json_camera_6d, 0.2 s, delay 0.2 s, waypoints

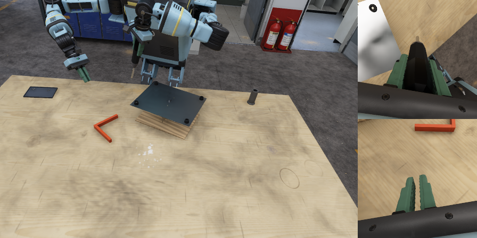R -475 -205 1247, 44 87 22, -49 44 -75, 9. L -191 -316 1106, -29 60 75, -55 -74 38, 33. Base. Camera 837, 10 -75 -65
{"right": {"position": [-0.475, -0.205, 1.247], "rotation": [0.753, -0.222, -0.619, -0.491, 0.437, -0.754], "gripper": 0.009}, "left": {"position": [-0.191, -0.316, 1.106], "rotation": [-0.787, 0.302, -0.539, -0.547, -0.745, 0.382], "gripper": 0.033}, "base": [0.000, 0.000, 0.000]}

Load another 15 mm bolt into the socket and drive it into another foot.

{"right": {"position": [-0.539, -0.200, 1.264], "rotation": [0.905, -0.214, -0.368, -0.228, 0.485, -0.844], "gripper": 0.010}, "left": {"position": [-0.126, -0.351, 1.148], "rotation": [-0.668, 0.438, -0.602, -0.728, -0.550, 0.409], "gripper": 0.000}, "base": [0.000, 0.000, 0.000]}
